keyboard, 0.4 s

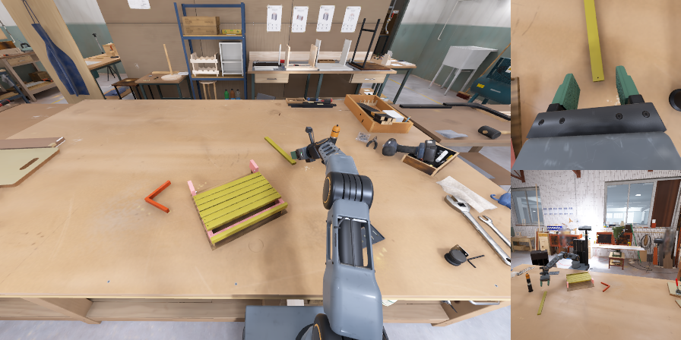R 221 538 767, -36 61 70, 89 0 45, 60. Base. Camera 1383, 0 65 76, 100 0 0

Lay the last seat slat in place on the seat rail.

> d3 f1 w3
